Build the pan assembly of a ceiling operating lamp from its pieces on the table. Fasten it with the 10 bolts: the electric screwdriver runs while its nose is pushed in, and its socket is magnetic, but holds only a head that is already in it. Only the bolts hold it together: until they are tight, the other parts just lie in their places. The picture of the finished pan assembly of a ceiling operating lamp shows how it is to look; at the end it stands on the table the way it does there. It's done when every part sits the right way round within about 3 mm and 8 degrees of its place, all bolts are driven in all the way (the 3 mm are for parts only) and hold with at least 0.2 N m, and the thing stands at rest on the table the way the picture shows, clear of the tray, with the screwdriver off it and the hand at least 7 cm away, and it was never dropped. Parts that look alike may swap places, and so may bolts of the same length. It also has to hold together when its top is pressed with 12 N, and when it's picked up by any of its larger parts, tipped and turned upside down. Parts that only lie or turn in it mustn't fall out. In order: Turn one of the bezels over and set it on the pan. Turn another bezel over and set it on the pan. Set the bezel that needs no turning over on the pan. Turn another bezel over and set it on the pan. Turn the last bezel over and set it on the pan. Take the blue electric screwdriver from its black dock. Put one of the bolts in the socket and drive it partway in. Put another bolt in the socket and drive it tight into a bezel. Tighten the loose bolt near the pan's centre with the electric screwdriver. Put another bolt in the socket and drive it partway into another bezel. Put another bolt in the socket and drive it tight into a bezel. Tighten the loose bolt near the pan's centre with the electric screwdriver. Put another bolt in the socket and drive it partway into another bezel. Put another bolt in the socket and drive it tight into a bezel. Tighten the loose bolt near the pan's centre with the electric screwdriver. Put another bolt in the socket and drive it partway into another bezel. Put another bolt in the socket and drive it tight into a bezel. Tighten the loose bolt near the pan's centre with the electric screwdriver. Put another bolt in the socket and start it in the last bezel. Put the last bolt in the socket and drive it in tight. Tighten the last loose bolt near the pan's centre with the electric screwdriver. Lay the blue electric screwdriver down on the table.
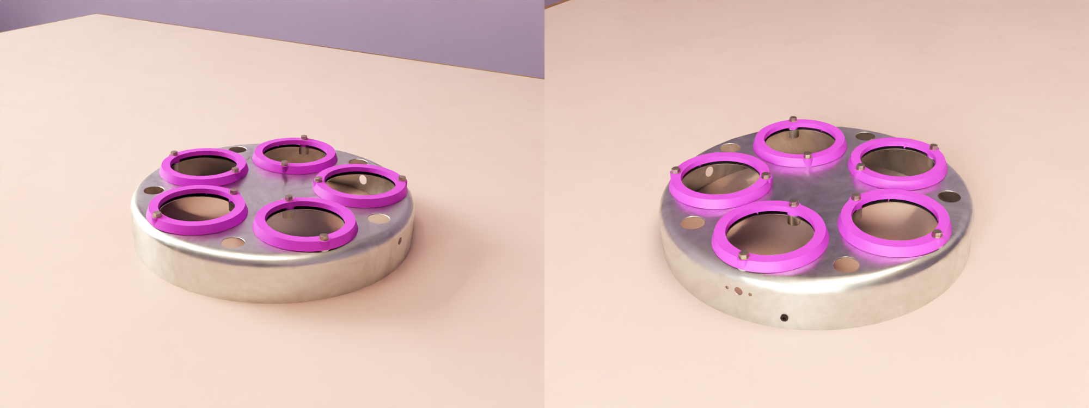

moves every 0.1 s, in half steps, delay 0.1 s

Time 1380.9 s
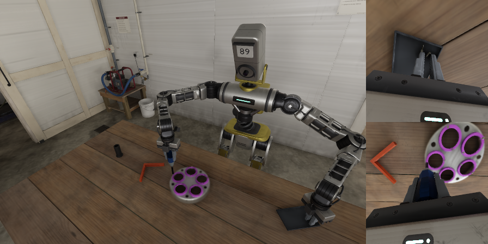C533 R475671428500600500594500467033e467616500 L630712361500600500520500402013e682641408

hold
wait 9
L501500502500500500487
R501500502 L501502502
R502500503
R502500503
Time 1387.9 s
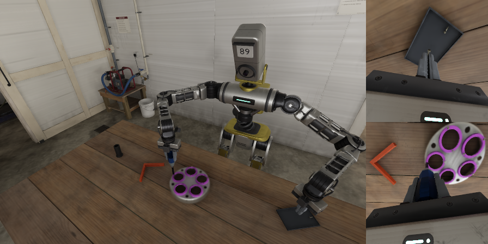C533 R475672429499600500594501467033e467617500 L613700368489599508549513414002e676647406

R498500501 L402496540522450512500
L402496540524450511500
R499502498 L405494541525450510500
R500504500 L407492540525450510500
R500506500 L405490541527452509500
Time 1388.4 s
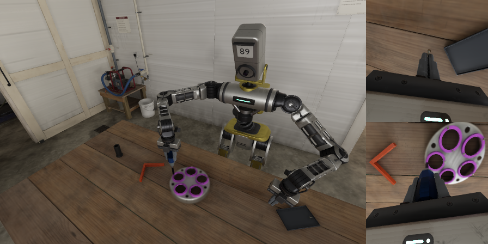C533 R475672429500600500594500467033e467617500 L587699379473594520579534449002e662659405

R500508500 L401492539530452506500
L400492537532452505500
R501506502 L402494536532454505500
R501506502 L402492536534456504500
L402490536535456503500
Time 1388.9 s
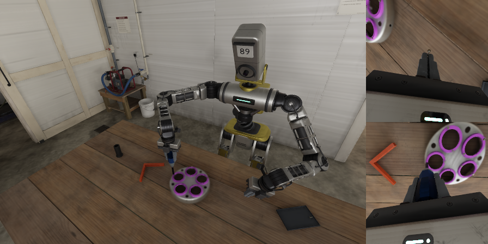C533 R475672429499600500594500467033e467617500 L561697390457585530589545498002e643668407

R498506501 L401488539537458502500
R498508501 L399488540539460501500
L400490541540460500500
R500506500 L402494540542462499500
L404494539544464498500
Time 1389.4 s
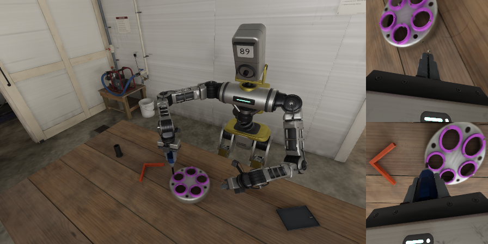C533 R475673429500600500594500467033e467617500 L534694401444572540580537547002e624674413

R502506499 L403492538543466496500
L404490536543466496500
R500508500 L406492535544468495500
L420502531537476495500
L441516527525484498500
